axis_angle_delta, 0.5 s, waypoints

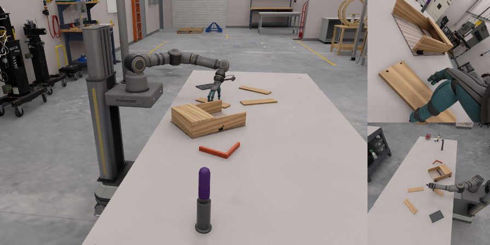R 528 81 27, 0 0 -100, -50 -87 0, 76, tips 13 -5 104, 18 83 105, 4 84 105. Base. Camera 652 -1613 607, -17 90 -40, 98 18 -1

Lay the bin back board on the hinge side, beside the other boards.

position: 0.0 0.0 -1.6; rotation: -0.89 -0.07 -0.46 0.1; gripper: 7.6; thumb: 0.0 0.0 0.0; index: 0.0 0.0 0.0; middle: 0.0 0.0 0.0
